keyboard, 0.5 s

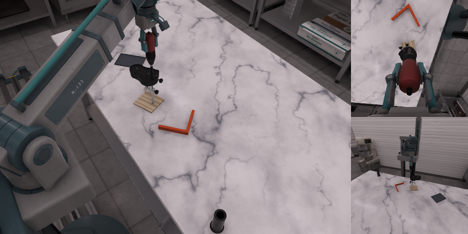R -97 625 884, 1 100 -1, -71 0 -70, 37. Base. Camera 972, 0 76 65, 100 0 0

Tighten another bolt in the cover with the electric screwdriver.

> f1 w1 x37
